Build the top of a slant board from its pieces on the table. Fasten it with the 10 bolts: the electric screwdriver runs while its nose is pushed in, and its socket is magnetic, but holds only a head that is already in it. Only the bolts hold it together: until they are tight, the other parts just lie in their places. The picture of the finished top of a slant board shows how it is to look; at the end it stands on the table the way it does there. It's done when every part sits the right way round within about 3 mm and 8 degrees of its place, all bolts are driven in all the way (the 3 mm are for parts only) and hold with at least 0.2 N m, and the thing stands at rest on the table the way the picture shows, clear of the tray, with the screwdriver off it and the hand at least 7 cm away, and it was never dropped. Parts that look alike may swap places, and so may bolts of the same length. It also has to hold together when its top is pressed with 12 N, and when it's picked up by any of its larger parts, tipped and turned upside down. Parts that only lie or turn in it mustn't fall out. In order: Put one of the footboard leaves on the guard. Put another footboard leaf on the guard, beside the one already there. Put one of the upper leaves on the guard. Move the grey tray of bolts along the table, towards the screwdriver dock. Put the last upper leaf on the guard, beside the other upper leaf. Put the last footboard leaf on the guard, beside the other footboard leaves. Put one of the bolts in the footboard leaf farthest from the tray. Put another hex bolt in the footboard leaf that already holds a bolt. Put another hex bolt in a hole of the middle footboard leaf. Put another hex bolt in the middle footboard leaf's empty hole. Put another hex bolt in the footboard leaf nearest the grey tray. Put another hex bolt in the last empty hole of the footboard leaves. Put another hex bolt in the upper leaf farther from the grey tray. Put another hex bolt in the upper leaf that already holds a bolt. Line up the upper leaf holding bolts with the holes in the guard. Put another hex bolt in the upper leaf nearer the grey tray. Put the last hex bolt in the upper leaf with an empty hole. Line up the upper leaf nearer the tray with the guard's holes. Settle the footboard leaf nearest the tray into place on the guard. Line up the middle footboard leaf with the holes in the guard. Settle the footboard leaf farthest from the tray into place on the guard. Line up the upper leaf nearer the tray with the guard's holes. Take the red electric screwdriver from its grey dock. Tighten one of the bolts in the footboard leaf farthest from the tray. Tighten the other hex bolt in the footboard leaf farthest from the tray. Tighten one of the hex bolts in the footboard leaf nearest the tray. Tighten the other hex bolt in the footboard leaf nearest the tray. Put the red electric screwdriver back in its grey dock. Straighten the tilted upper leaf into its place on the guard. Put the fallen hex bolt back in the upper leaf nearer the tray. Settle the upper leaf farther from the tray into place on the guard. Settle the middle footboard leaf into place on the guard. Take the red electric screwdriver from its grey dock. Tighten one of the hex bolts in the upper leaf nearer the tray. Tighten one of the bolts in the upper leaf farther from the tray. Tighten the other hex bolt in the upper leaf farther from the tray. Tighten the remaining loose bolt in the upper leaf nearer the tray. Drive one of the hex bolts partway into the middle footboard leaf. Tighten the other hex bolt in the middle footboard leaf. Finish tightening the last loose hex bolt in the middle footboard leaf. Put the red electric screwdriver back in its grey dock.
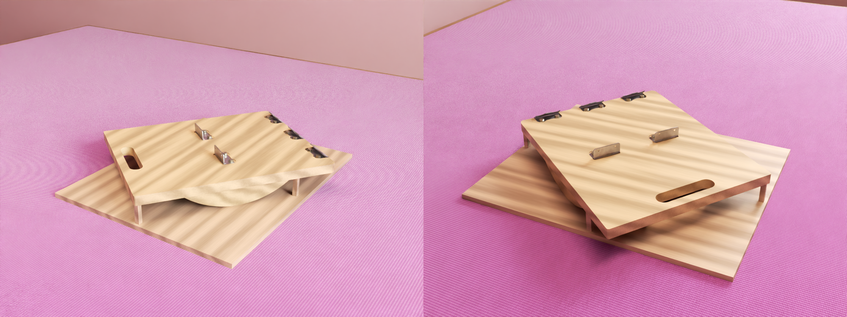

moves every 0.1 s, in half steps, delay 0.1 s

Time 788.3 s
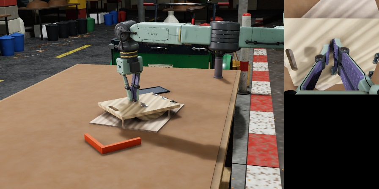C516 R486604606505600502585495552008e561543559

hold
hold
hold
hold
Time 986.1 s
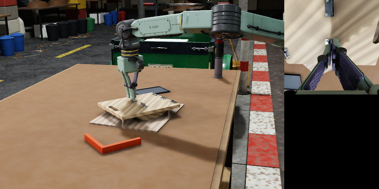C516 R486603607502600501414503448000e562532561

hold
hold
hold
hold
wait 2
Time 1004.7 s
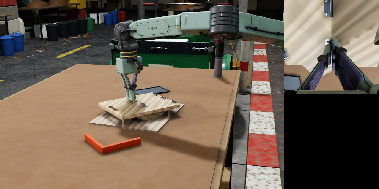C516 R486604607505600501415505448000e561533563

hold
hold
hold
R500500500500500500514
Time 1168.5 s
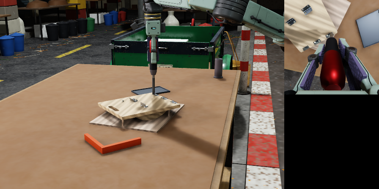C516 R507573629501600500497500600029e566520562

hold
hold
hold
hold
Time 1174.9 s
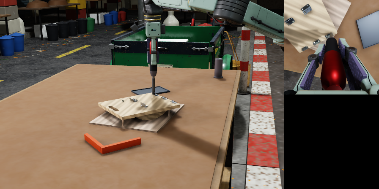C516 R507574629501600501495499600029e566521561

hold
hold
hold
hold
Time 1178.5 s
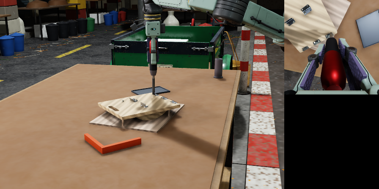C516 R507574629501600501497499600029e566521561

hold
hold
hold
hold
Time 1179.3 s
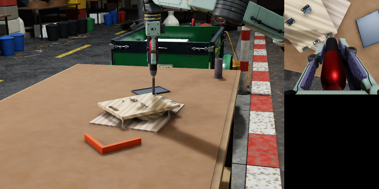C516 R507574629501600501497499600029e566521561

hold
hold
hold
hold
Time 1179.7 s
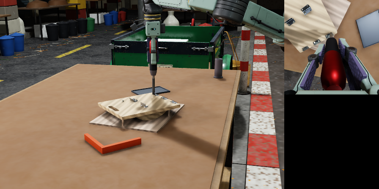C516 R507574629501600501497499600029e566521561

hold
hold
hold
hold
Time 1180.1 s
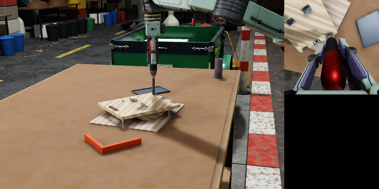C516 R507574629501600501497499600029e566521561

hold
hold
hold
hold
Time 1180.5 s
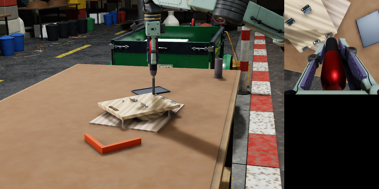C516 R507574629501600501497499600029e566521561

hold
hold
hold
hold
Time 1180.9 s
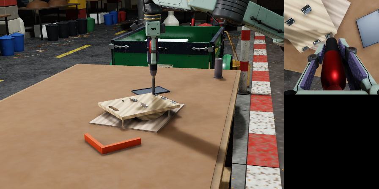C516 R507574629501600501497499600029e566521561

hold
hold
hold
hold
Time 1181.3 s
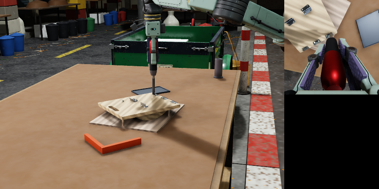C516 R507574629501600501497499600029e566521561

hold
hold
hold
hold
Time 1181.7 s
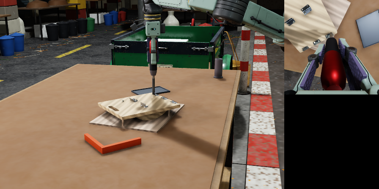C516 R507574629501600501497499600029e566521561

hold
hold
hold
hold
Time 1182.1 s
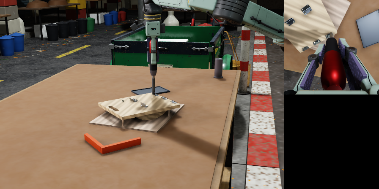C516 R507574629501600501497499600029e566521561

hold
hold
hold
hold
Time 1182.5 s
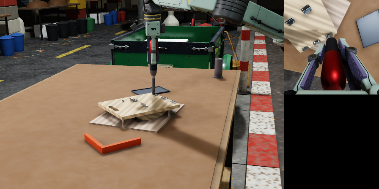C516 R507574629501600501497499600029e566521561

R499504499503500497500
R496506496504500496500
R489506489509500489500
R480502483514500483500
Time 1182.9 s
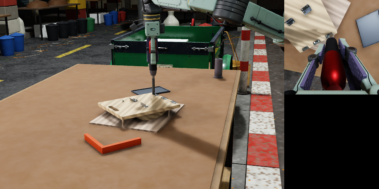C516 R506574629502600502496498600029e566521561

R475504477517500480500
R475506477519500479500
R476508476517500480500
R478508477516500482500
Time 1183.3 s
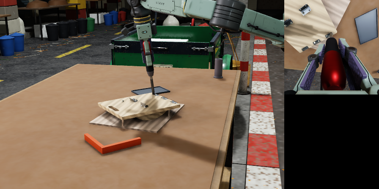C516 R502574625516598514495487599029e563528562

R482506481514500483500
R485506487510502487500
R492504491506502492500
R496504496503500494500
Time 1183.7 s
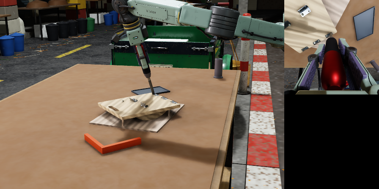C516 R497575621527593524493477597029e560533565

R499500499
R501498499
R501492499
R503488497
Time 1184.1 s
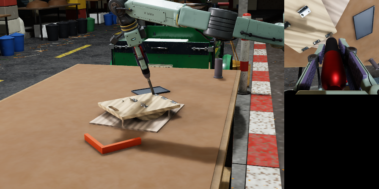C516 R497575620529592525493476597029e559534566

R506480503496500504500
R514472511489500511500
R524466522483502520500
R529468527478502524500
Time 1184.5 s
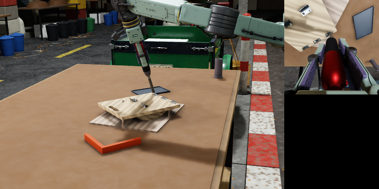C516 R498572621526594522493479598029e560531565

R532478522480500522500
R537490515483500520500
R538498510486500517500
R537502509487500515500
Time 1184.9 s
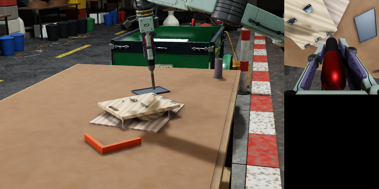C516 R505568626509599508496493600029e565522561

R527502505493500510500
R514500503496500504500
hold
hold
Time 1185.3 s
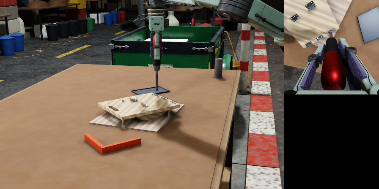C516 R510568627501600501497499600029e569518559

hold
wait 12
R499498499
R496506493
R492516486
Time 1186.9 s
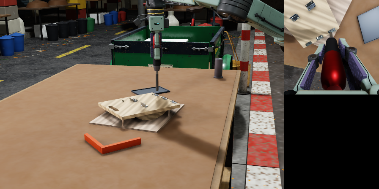C516 R510568627502600501497499600029e569518559

R493516487
hold
hold
R501496501
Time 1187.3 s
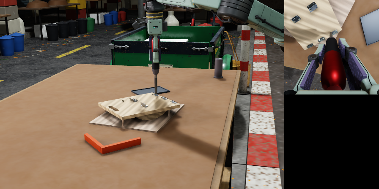C516 R509571625502600501497499600029e569519558

hold
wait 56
R501500499
R501502499
R503502500
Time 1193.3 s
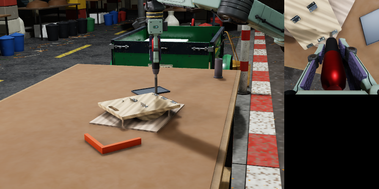C516 R509571625502600501497499600029e569519558

R501502501
R500500500
R499500499
hold
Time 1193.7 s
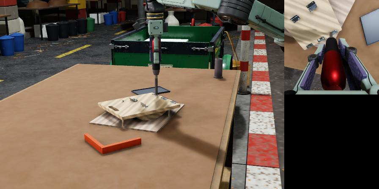C516 R509572625502600501497499600029e569519558

hold
hold
hold
hold
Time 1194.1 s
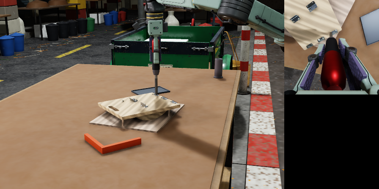C516 R509572625502600501497499600029e569520557

hold
hold
hold
hold
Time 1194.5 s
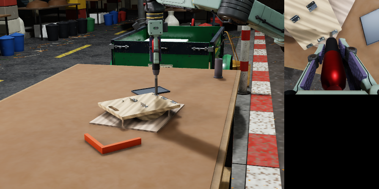C516 R509572625502600501497499600029e569520557

hold
hold
hold
R501500499
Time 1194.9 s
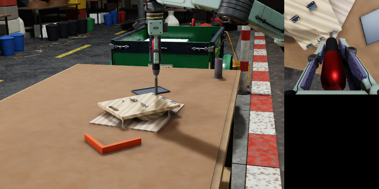C516 R509572625502600501497499600029e569520557

hold
R501502499
hold
R500504500
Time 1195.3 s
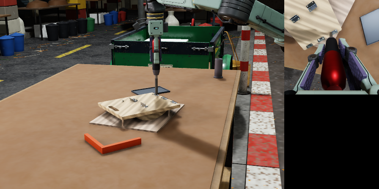C516 R510572625501600501497499600029e569520557

R500506500
hold
R500508500
R500508500
